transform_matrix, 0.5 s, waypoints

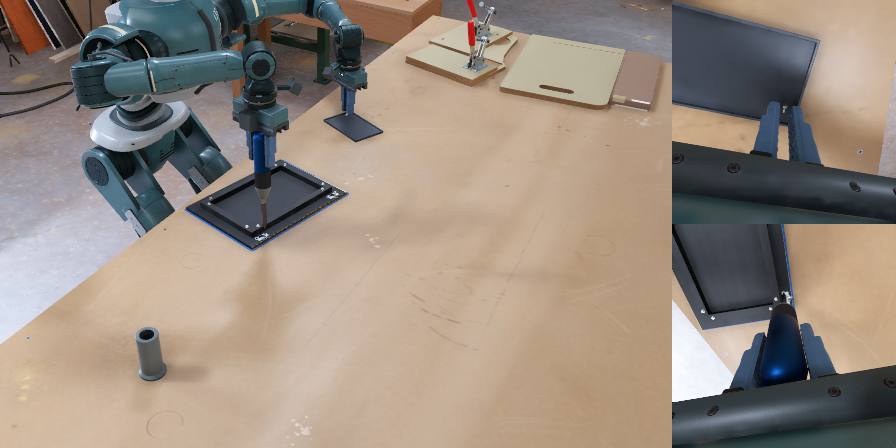R 473 -274 203, 0 -1 -100, 99 -17 0, 35. L 358 325 29, 0 0 -100, -91 42 0, 11. Base. Camera 1247 -1395 991, -39 72 -58, 88 48 2
right matrix: 0.167 0.986 0.000 0.473 0.986 -0.167 -0.012 -0.274 -0.012 0.002 -1.000 0.203; gripper: 0.035
left matrix: -0.419 -0.908 0.002 0.358 -0.908 0.419 0.002 0.325 -0.003 -0.001 -1.000 0.029; gripper: 0.011
base: 0.000 0.000 0.000

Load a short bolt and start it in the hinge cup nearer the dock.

right matrix: 0.169 0.986 0.000 0.474 0.986 -0.169 -0.012 -0.273 -0.012 0.002 -1.000 0.188; gripper: 0.000
left matrix: -0.420 -0.908 0.002 0.357 -0.908 0.420 0.001 0.317 -0.002 -0.001 -1.000 0.019
